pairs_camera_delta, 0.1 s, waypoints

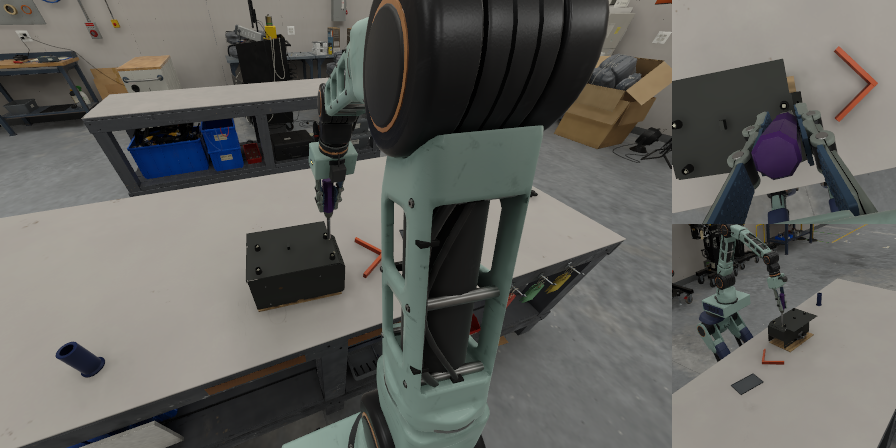R -22 -58 687, -9 58 81, 95 -20 25, 27. Base. Camera 691, 0 -76 -65

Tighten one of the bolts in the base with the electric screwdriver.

position x=+0 y=+2 z=+1 rotation rx=+0.2 ry=-0.6 rz=-0.6 grip=-27 | base forward=+0 left=+1 turn_left=+0.0
